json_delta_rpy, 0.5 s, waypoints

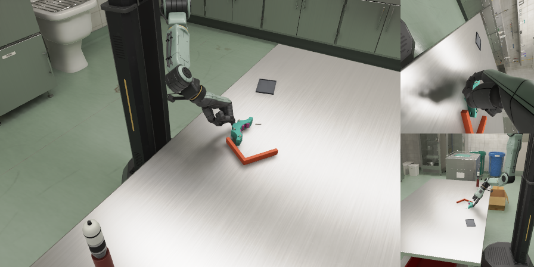R 369 -237 789, 46 -26 -85, 37 93 -8, 0, tips 42 93 113, 37 131 145, 7 48 78, -13 45 71. Base. Camera 694 -1130 1542, -33 71 -63, 91 41 -1

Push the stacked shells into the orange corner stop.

{"arm": {"position": {"x": 27.9, "y": -15.4, "z": -0.8}, "thumb": {"thumb_x": -0.1, "thumb_y": -0.4, "thumb_z": 0.1}, "index": {"index_x": 0.5, "index_y": -0.1, "index_z": 0.8}, "middle": {"middle_x": -0.4, "middle_y": -0.3, "middle_z": -0.3}, "ring": {"ring_x": 0.0, "ring_y": 0.0, "ring_z": -0.1}}}
